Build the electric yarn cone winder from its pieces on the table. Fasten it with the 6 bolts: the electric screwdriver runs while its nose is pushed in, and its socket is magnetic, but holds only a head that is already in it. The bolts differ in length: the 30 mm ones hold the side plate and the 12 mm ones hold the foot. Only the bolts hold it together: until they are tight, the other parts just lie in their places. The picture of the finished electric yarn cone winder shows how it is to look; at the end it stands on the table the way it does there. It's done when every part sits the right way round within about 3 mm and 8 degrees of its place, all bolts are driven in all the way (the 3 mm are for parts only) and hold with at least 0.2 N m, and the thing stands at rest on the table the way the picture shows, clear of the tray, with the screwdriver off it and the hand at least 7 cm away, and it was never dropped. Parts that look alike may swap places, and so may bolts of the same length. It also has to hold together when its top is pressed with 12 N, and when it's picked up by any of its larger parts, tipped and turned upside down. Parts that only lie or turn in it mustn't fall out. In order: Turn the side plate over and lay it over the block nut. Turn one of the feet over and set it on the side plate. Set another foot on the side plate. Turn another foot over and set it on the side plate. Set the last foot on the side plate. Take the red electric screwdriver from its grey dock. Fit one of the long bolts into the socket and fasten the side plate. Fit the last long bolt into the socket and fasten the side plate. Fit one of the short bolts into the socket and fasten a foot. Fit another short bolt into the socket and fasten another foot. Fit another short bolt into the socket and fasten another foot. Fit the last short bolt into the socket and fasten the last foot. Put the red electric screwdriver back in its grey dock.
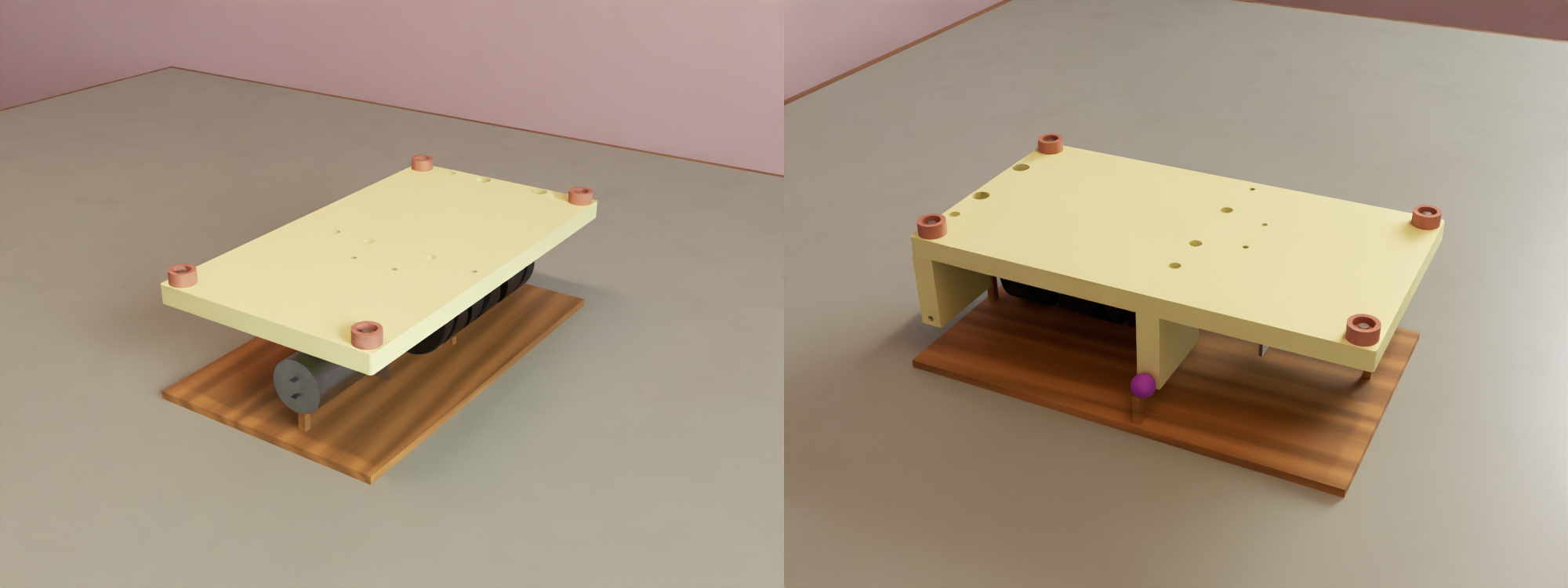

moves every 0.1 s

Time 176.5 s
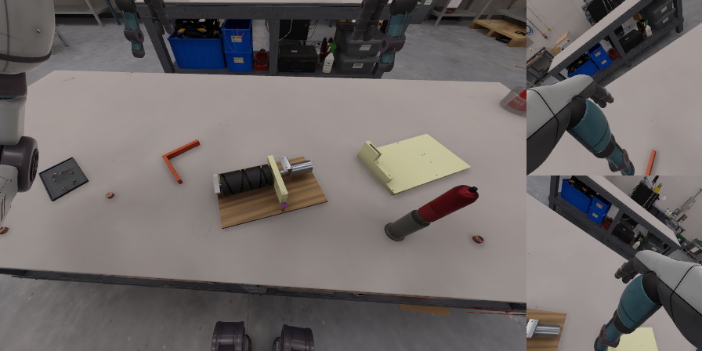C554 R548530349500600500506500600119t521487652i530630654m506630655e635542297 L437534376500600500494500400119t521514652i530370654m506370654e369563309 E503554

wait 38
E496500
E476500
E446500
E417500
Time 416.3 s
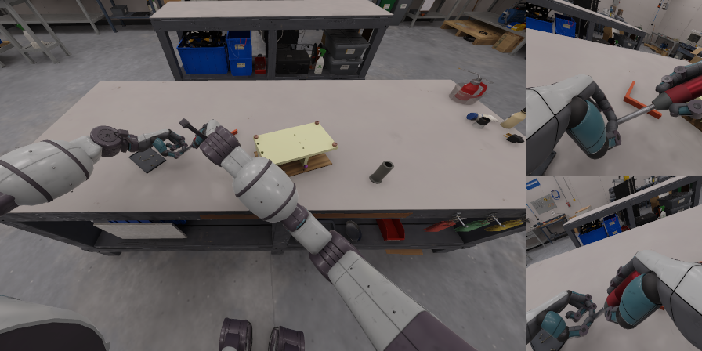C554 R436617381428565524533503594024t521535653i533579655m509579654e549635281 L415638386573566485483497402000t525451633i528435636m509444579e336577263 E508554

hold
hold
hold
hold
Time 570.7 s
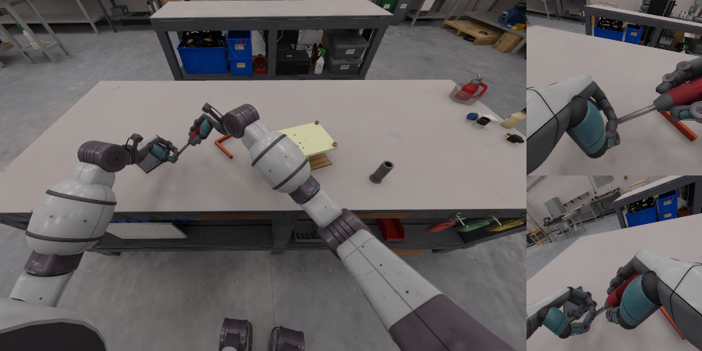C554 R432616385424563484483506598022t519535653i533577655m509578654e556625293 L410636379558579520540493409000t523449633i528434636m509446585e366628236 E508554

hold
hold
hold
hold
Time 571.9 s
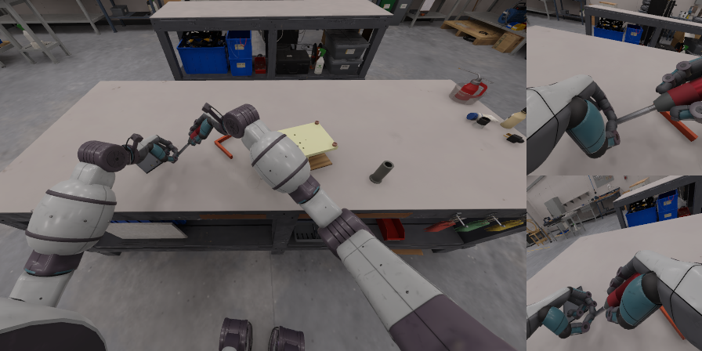C554 R432616385424563484483506598022t519535653i533577655m509578654e556625293 L410636379558579520540493409000t523449633i528434636m509446585e366628236 E508554

hold
hold
hold
hold
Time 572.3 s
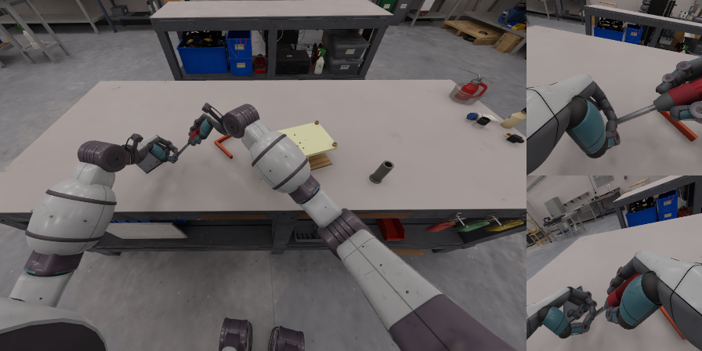C554 R432616385424563484483506598022t519535653i533577655m509578654e556625293 L410636379558579520540493409000t523449633i528434636m509446585e366628236 E508554

hold
hold
hold
Lt502498498
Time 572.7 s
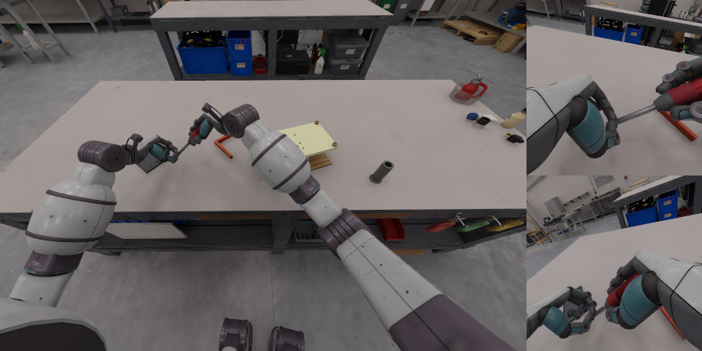C554 R432616385424563484483506598022t519535653i533577655m509578654e556625293 L410636379558579520540493409000t523449633i528434636m509446585e366628236 E508554

hold
hold
hold
hold
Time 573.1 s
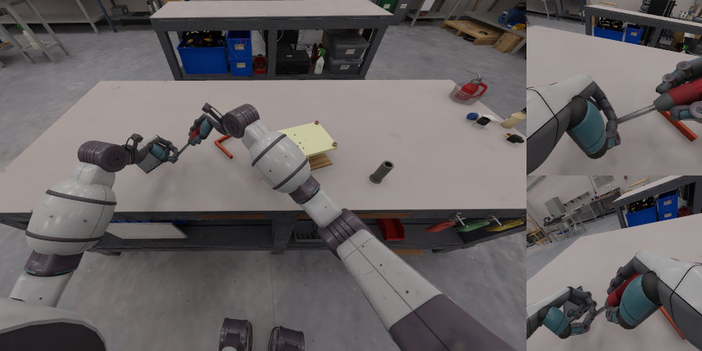C554 R432616385424563483483506598022t519535653i533577655m509578654e556625293 L410636379558579520540493409000t524450633i528434636m509446585e366628236 E508554

Lt501496498i501505497m500500499
Rm500491497 Lm500499498
Lt501495498i501506497
L502499500t501496498i501504498
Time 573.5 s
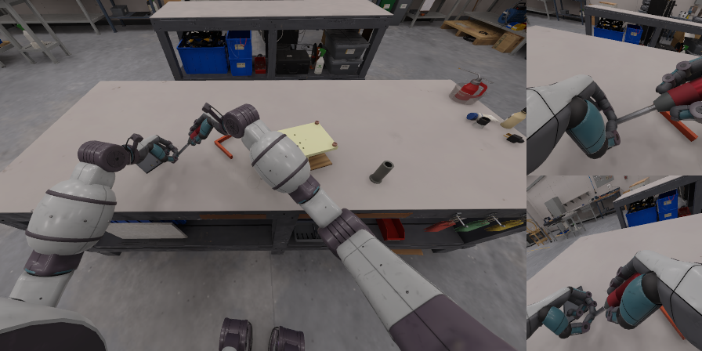C554 R432616384424563483483506598022t519535653i533577655m509578654e556625293 L410636379558579520540493409000t523450633i528434636m509445583e366628236 E508554

Rt506527491 Lt500499500i500501500m500501501
Lt500501500i500499500
hold
Lt502502500i500499499
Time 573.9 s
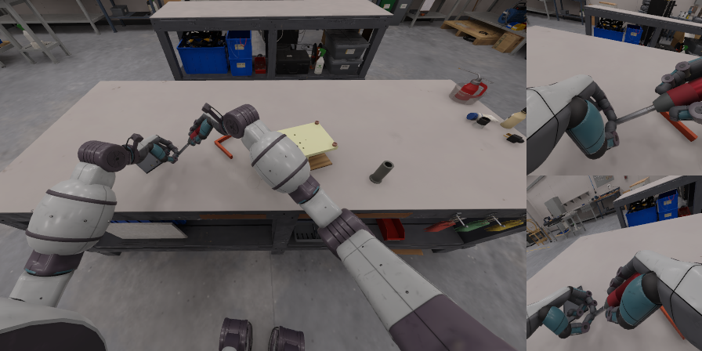C554 R432616384424563483483506598022t520535653i533577655m509578654e556625293 L410636379558579520540493409000t521450633i528433636m509446584e366628237 E508554

Lt502502500
Lt503505500i500497500
Lt504509501i499491500m500500503
Lt505511502i499491500m500500506
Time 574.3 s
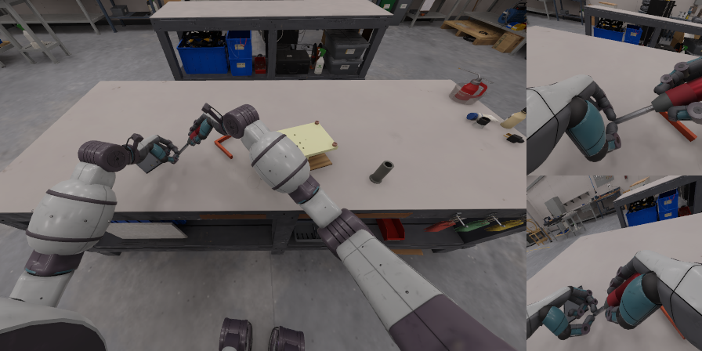C554 R432616384424563483483506598022t520535653i533578655m509578654e555625293 L411636379558579520540494408000t524457633i527427636m509446586e366628237 E508554

Rt504527491 L501500499t502507501i499495500m500500507
Lt499501500
Lt499498499i500501500m500500503
hold
hold
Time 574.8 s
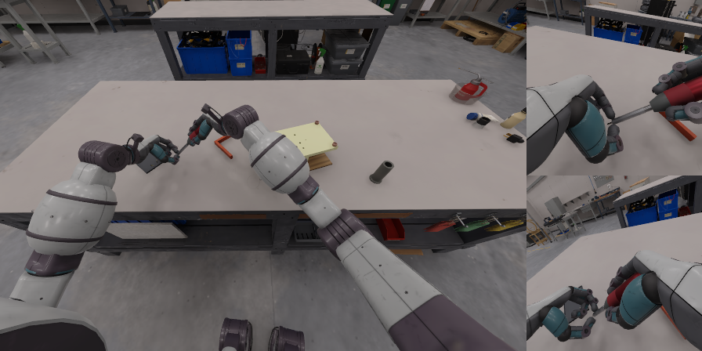C554 R431617384424563483483506598022t520535653i533578655m509578654e555625293 L411636379558579520540493409004t524459633i527424636m509446592e366628236 E508554

L499499500
L497496499
R501498500 L493491498
R505495501m500491496 L487482495
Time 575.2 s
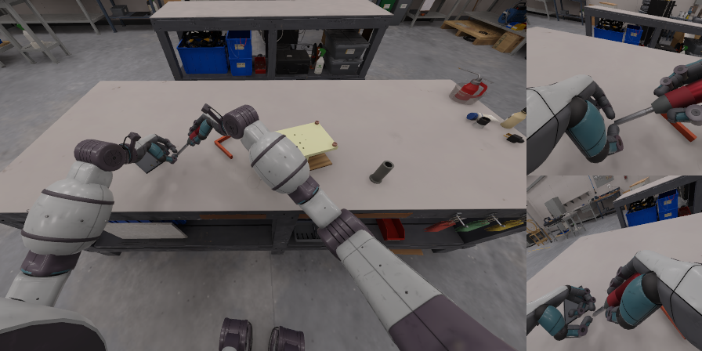C554 R432616384424563483483506598022t520535653i533578655m509578654e555625293 L409633378558579520540493409003t525459633i527424636m509446592e365627236 E508554

R511490501500499499500 L481478493499498501500
R521485497502496496500 L476485494496493505500
R529481492504491491500 L474497498493487510500
R538479488505487487500 L475506502490484512500
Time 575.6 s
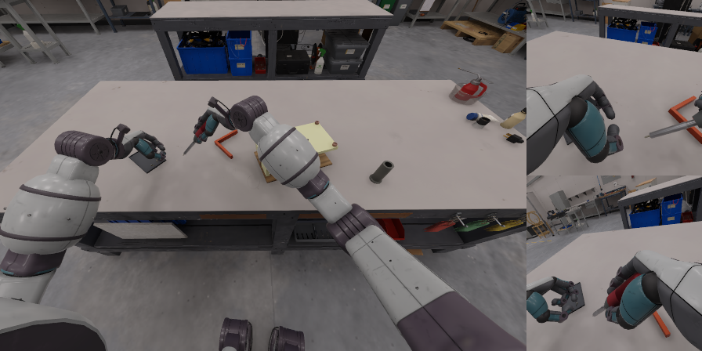C554 R441611382431570480476504597022t520535653i533578655m509578654e562622296 L399629377549585521551492414003t525459633i527425636m509446592e361623237 E508554

R543476485505484485500e542469520 L477509505489482513500t500499500i500501500
R545476482506483484500 L476510504488482513500t500499499i500502499
R545475482507483484500 L475510503488482513500t500497499i500503499m500500497
R545477481508483485500 L475511502488482513500t499500500i499500500m500499501
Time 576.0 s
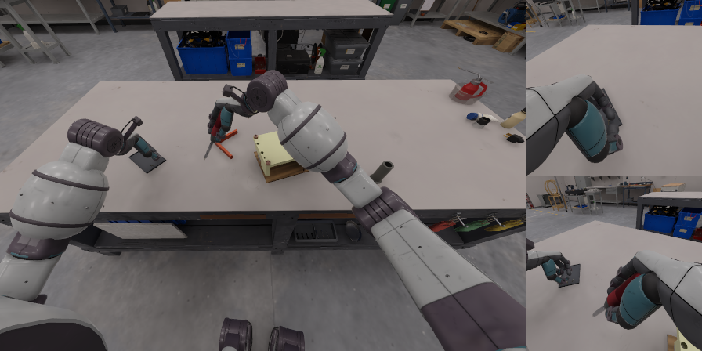C554 R459603375452584475456502590022t520535653i533578655m509578654e577610302 L388634378529594517572490431001t525457632i527427635m509446591e359620245 E508554

R546478482509483485500 L476512503488482512500t500500501i500499501
R547478484511483486500 L479513503488483511500t500501501
R547477485512483487500 L482514502489485510500m500500501
R546479484512483487500t503527492 L489514500493491507500
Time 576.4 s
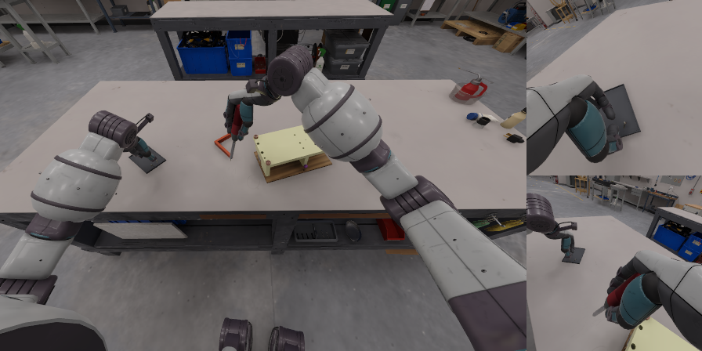C554 R479595368474595481437498578022t520535653i533578655m509578654e593600304 L379639378514599507586492450002t524458633i527425636m509445593e360618255 E508554

R545481482513483487500e539474496 L496513499
R545481482514483488500 L500508499
R544483483513484489500 L500503500
R538491486511487491500
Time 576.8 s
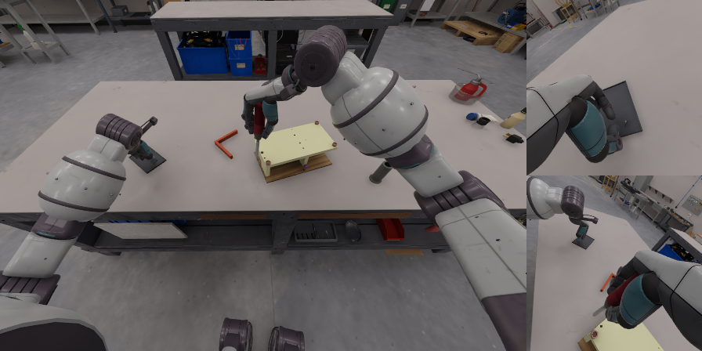C554 R497589362492600497421496562022t520535653i533578655m509578654e608591301 L379642378512599506587492451002t524458633i527425636m509445593e361619256 E508554

R529499489508490493500
R516507494504494496500
R506510498
R500508500
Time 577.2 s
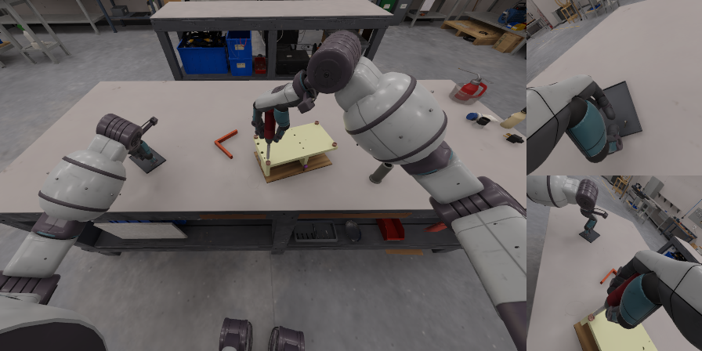C554 R503592360497600502417496556022t520535653i533578655m509578654e615590296 L379642378512599506587492451002t524458633i527425636m509445593e361619256 E508554

R499502500499500499500
hold
hold
hold
hold
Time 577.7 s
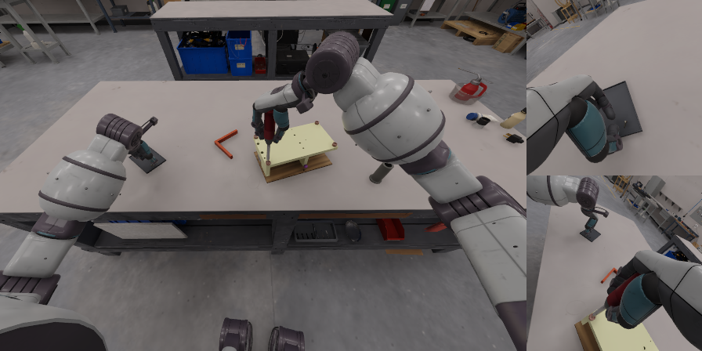C554 R503592360498600501417497556022t520535653i533578655m509578654e614590297 L379642378512599506587492451002t524458633i527425636m509445593e361619256 E508554

hold
hold
Rt504527491
hold
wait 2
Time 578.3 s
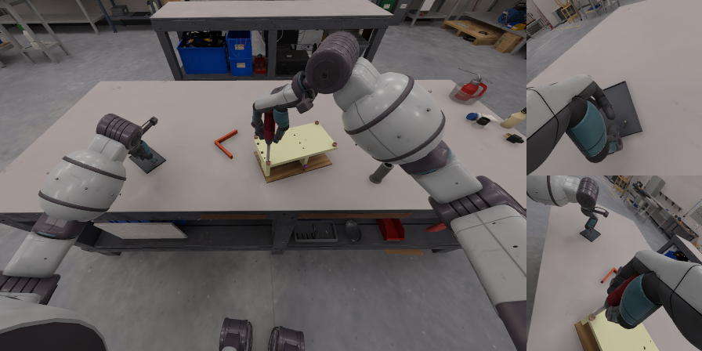C554 R503592360498600501417497556022t520535653i533578655m509578654e614590297 L379642378512599506587492451002t524458633i527425636m509445593e361619256 E508554

hold
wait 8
Ri498486496
hold
hold
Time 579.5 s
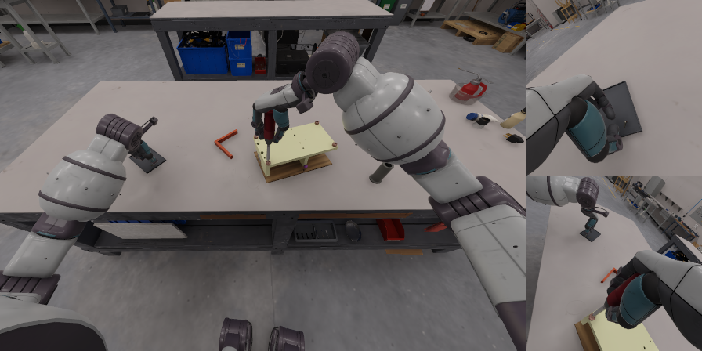C554 R503592360498600501417497556022t520535653i533578655m509578654e614590297 L379642378512599506587492451002t524458633i527425636m509445593e361619256 E508554

hold
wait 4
R500501501
R500504502
R500506502500500499500
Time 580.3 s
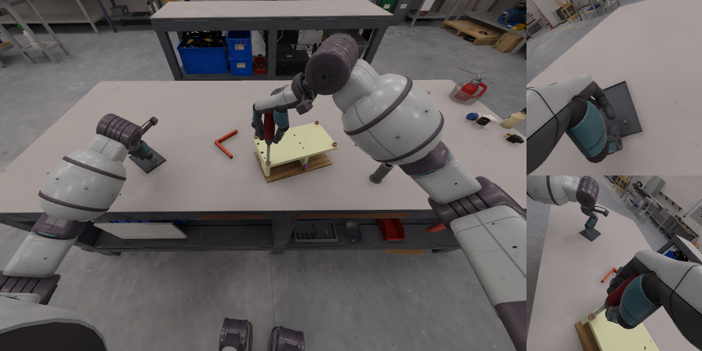C554 R503593361498600501417498556022t520535653i533578655m509578654e614590297 L379642378512599506587492451002t524458633i527425636m509445593e361619256 E508554

R501506501
R501505501
R501505500
R501504500
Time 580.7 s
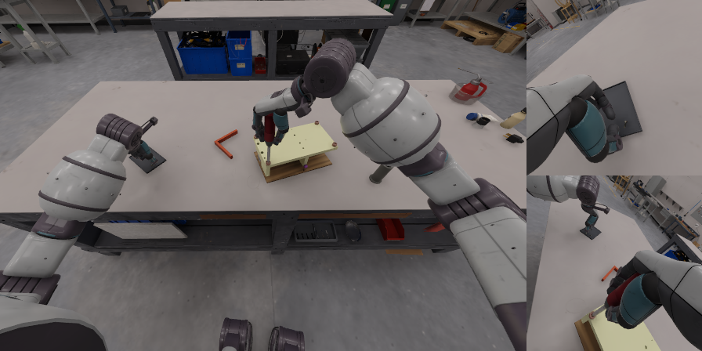C554 R503595361499600502417498556022t520535653i533578655m509578654e614591296 L379642378512599506587492451002t524458633i527425636m509445593e361619257 E508554

R501506500
R500506500
R500506500
R500506500
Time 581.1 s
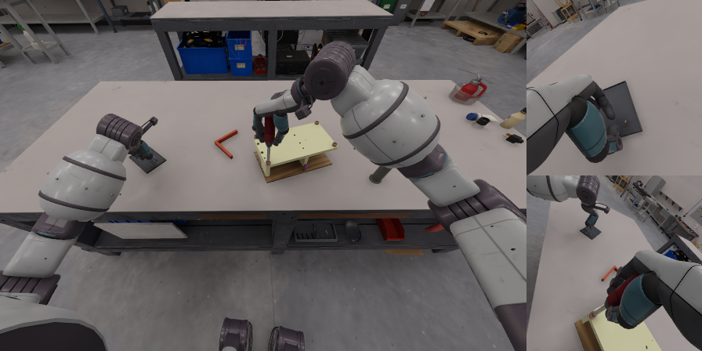C554 R503596361498600502417498556022t520536653i533578655m509578654e615592296 L379642378512599506587492451002t524458633i527425636m509445593e361619257 E508554

hold
R500505500
R499504501
hold
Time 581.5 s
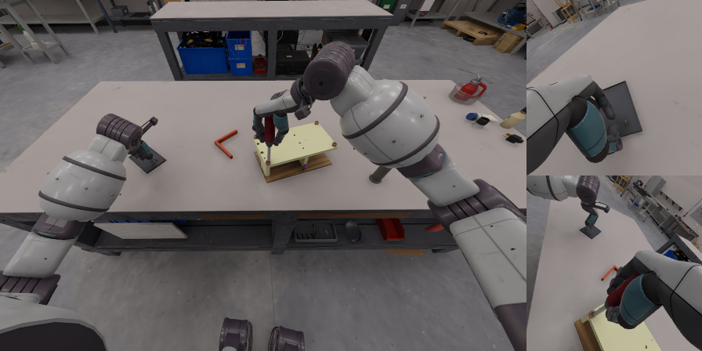C554 R503596361499600502417498556022t519535653i533577655m509578654e614592296 L379642379512599506587492451002t524458633i527425636m509445593e361619257 E508554

R498504499
hold
R499505498
R500505498
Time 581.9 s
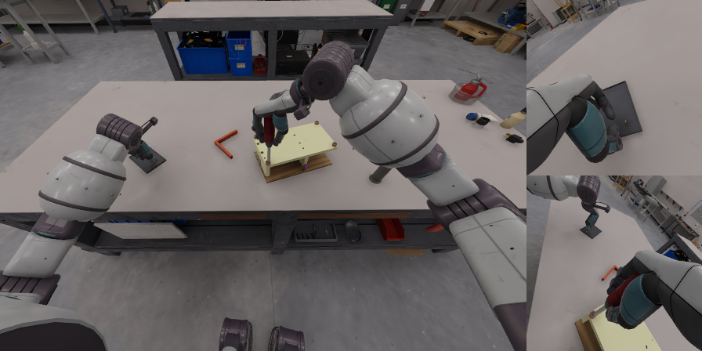C554 R503596361499600502417498556022t519535653i533577655m509578654e614592296 L379642379512599506587492451002t524458633i527425636m509445593e361619257 E508554

R501505499
R501504500
R501504501
hold
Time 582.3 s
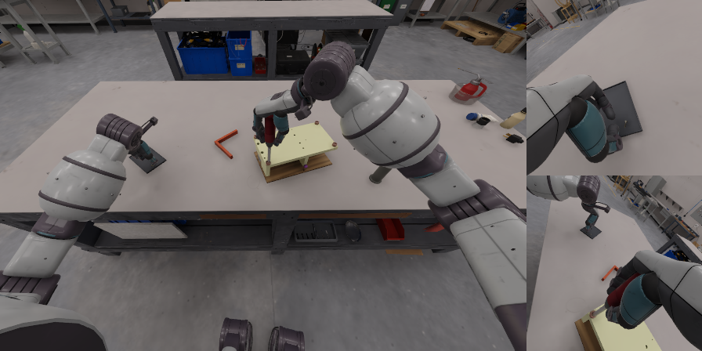C554 R504596361499600502417498556022t519535653i533577655m509578654e615592296 L379642379512599506587492451002t524458633i527425636m509445593e361619257 E508554

R499504501
R498502501
R498500500
R499500500
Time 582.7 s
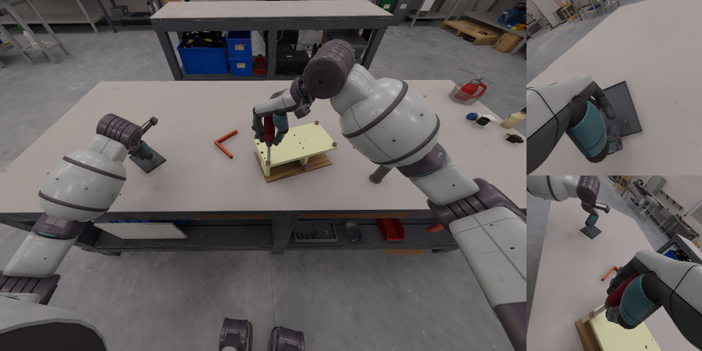C554 R503596361499600502417498556022t519535653i533577655m509578654e614591296 L379642378512599506587492451002t524458633i527425636m509445593e361619257 E508554

R499501500
hold
hold
hold
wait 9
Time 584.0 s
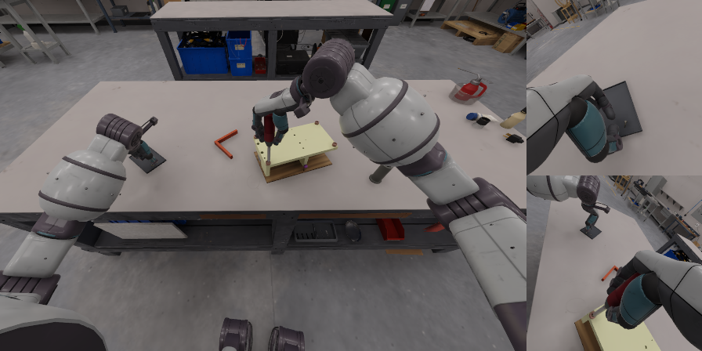C554 R503595361499600502417499556022t519535653i533577655m509578654e614591296 L379642378512599506587492451002t524458633i527425636m509445593e361619257 E508554

Rt505527492
R499503499
R499504499t505527491
R499505499
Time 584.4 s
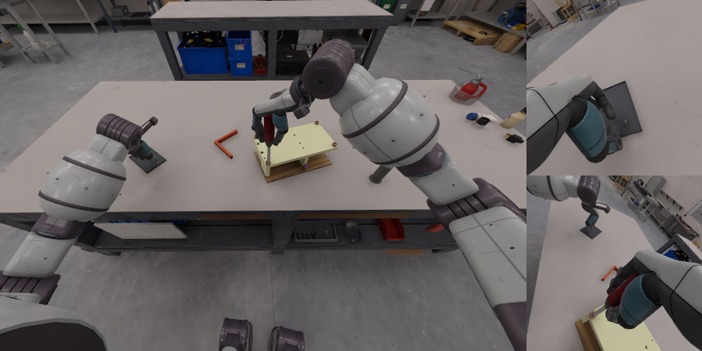C554 R503596361499600502417499556022t519535653i533577655m509578654e614591296 L379642378512599506587492451002t524458633i527425636m509445593e361619257 E508554

R499505499
R499505499
R499505499
hold
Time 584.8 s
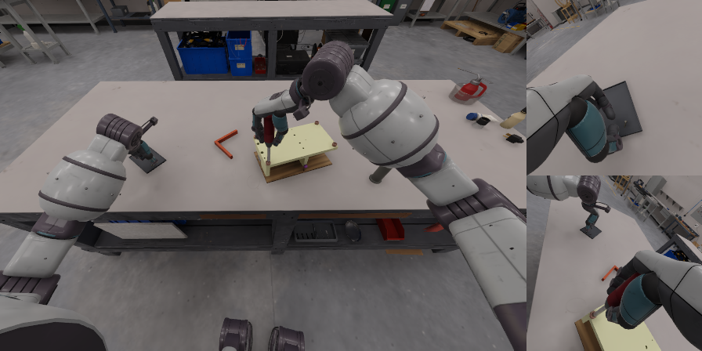C554 R503596361500600502417498556022t519535653i533577655m509578654e614592296 L379642378512599506587492451002t524458633i527425636m509445593e361619257 E508554

R500504498
hold
R501504499
R501504500
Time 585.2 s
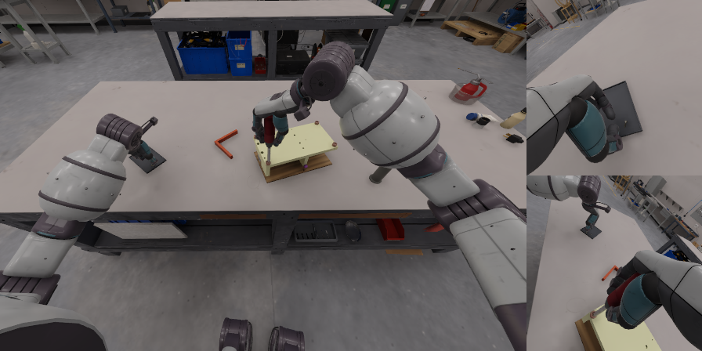C554 R503596360499600502417498556022t519535653i533577655m509578654e614592296 L379642378512599506587492451002t524458633i527425636m509445593e361619257 E508554

R500504501t506527492
R499504501
R498504500
R498503499
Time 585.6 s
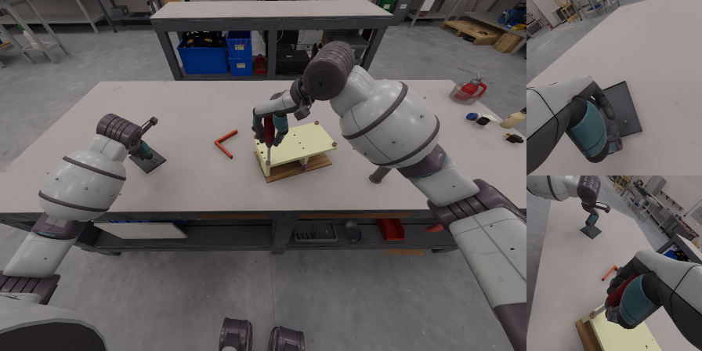C554 R503596361499600502417498556022t520535653i533577655m509578654e614592296 L379642378512599506587492451002t524458633i527425636m509445593e361619257 E508554

R498503498
hold
R499504499t505527491
R500503500
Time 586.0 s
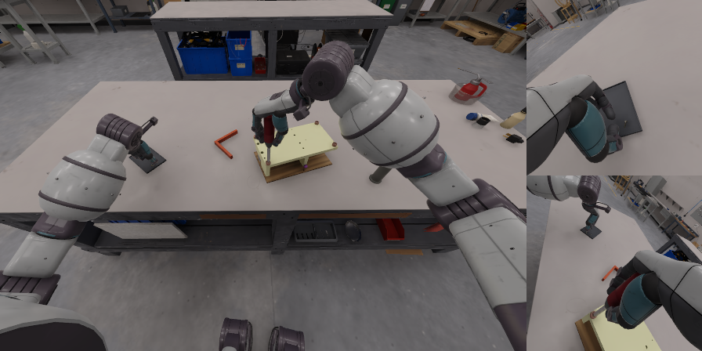C554 R503596360500600502417498556022t520535653i533577655m509578654e614592296 L379642378512599506587492451002t524458633i527425636m509445593e361619257 E508554

R500501500
R500500499
R499501499
hold
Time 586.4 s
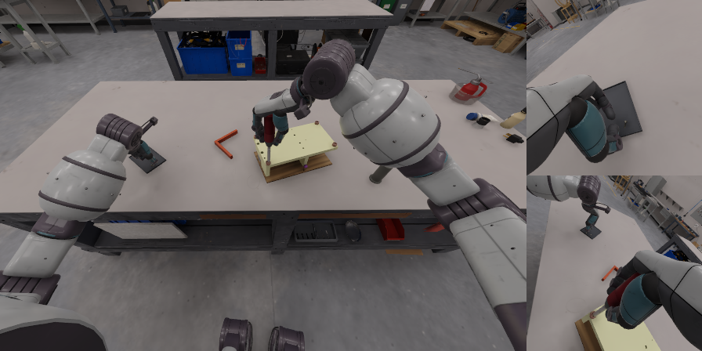C554 R503595360499600502417498556022t520535653i533577655m509578654e614591296 L379642378512599506587492451002t524458633i527425636m509445593e361619256 E508554

hold
hold
hold
hold
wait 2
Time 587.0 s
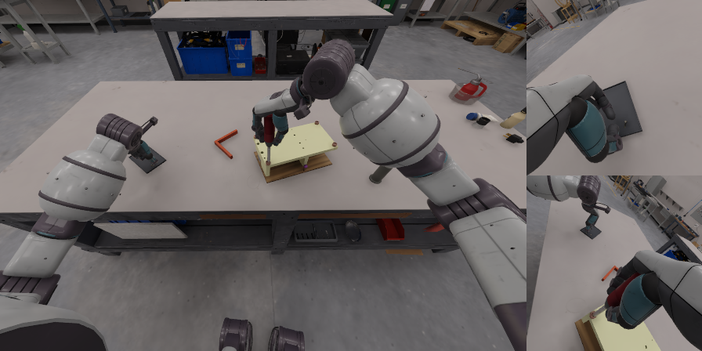C554 R503595360499600502417498556022t520535653i533577655m509578654e614591296 L379642378512599506587492451002t524458633i527425636m509445593e361619256 E508554

hold
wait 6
R498503499
R498504498
R498505499
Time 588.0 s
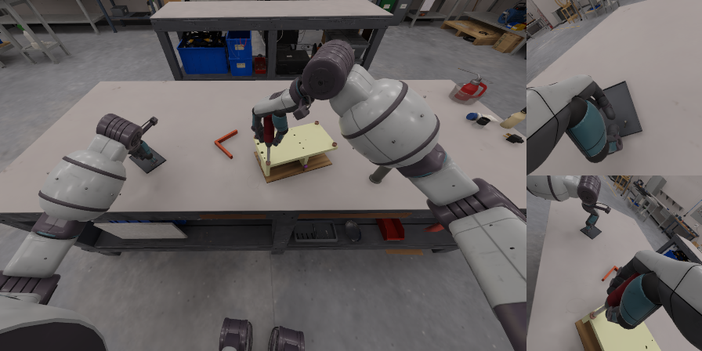C554 R503596360500600502417498556022t520535653i533577655m509578654e614591296 L379642378512599506587492451002t524458633i527425636m509445593e361619256 E508554

R499506499
R500505499
hold
R501504499
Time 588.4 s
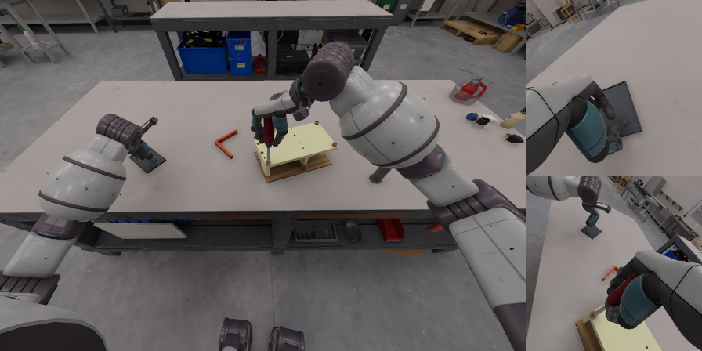C554 R503596360499600502417498556022t520535653i533577655m509578654e614592296 L379642378512599506587492451002t524458633i527425636m509445593e361619257 E508554

R501505500
R500504501
R498504502
R497504501
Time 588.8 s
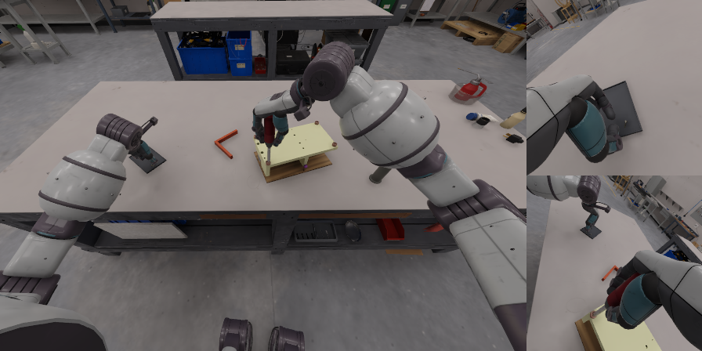C554 R503596361499600502417498556022t520535653i533577655m509578654e614592296 L379642379512599506587492451002t524458633i527425636m509445593e361619257 E508554

R496504500m499492497
R497503498
R499503497
R501500498i498486495m500492497
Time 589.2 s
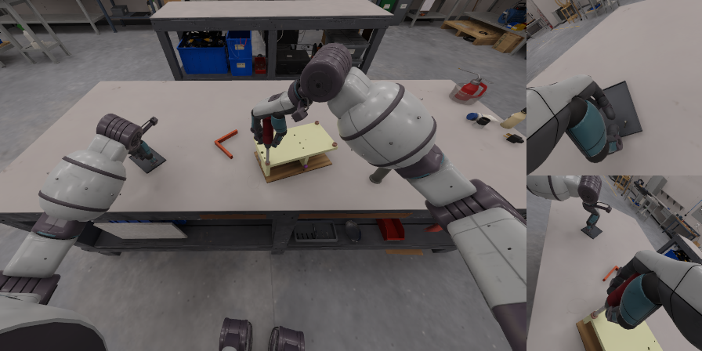C554 R502597360499600502417499556022t520535653i533577655m508578654e614592296 L379642378512599506587492451002t524458633i527425636m509445593e361619256 E508554

hold
R500501500
R500500501
R500498501
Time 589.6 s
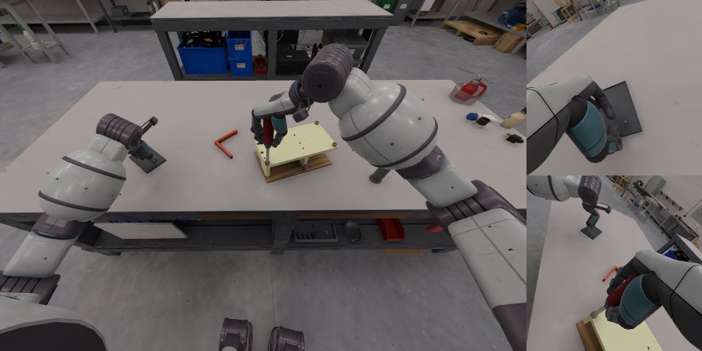C554 R502597360499600502417498556022t520535653i534577655m508578654e614592296 L379642378512599506587492451002t524458633i527425636m509445593e361619257 E508554

R500497501
hold
hold
R500498500
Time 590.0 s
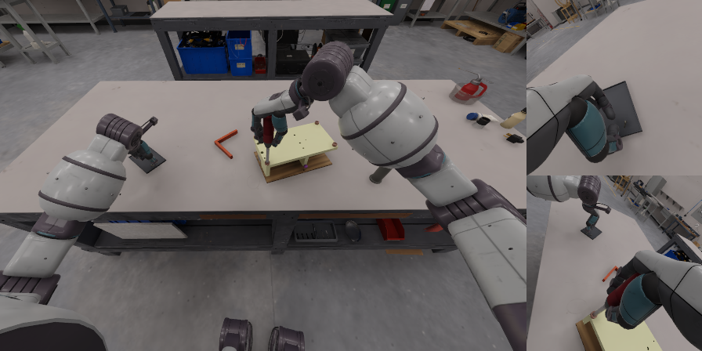C554 R502596360499600501417498556022t520535653i534577655m508578654e614592296 L379642378512599506587492451002t524458633i527425636m509445593e361618256 E508554

hold
hold
hold
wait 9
R500498501499500499500
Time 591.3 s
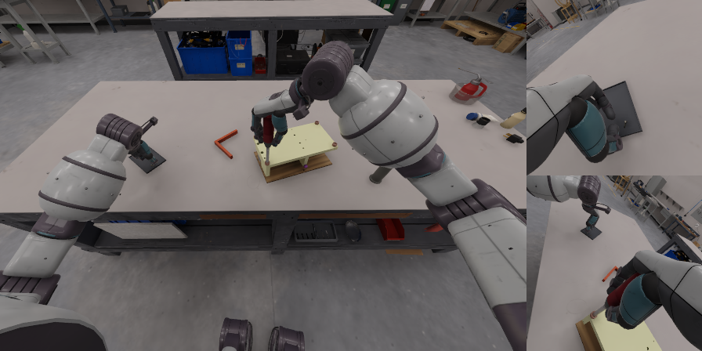C554 R502596360499600501417498556022t520535653i534577655m508578654e614592296 L379642378512599506587492451002t524458633i527425636m509445593e361619256 E508554

R500498503498500499500
R501498504498500499500
R502500504t504527491
R501499502
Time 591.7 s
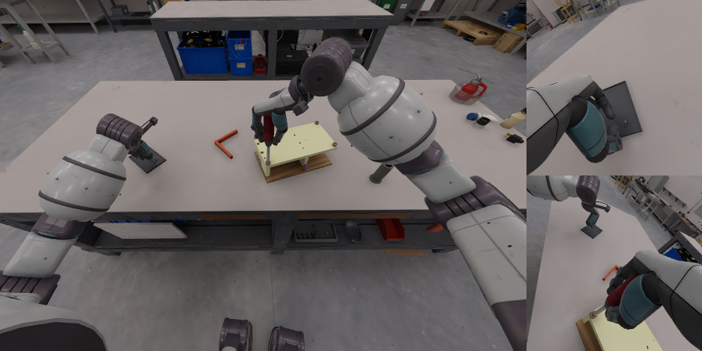C554 R503596361500600499417501556022t520535653i534577655m508578654e613591297 L379642378512599506587492451002t524458633i527425636m509445593e361619256 E508554

hold
hold
hold
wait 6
Rt503526491
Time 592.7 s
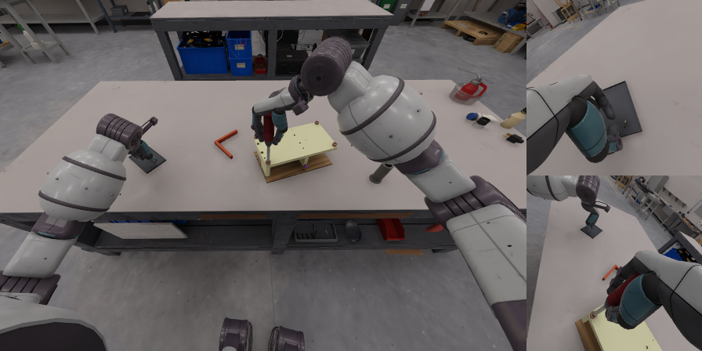C554 R503596362500600499417500556022t520535653i534577655m508578654e613591297 L379642378512599506587492451002t524458633i527425636m509445593e361619256 E508554

hold
hold
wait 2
R500500499
R500501499
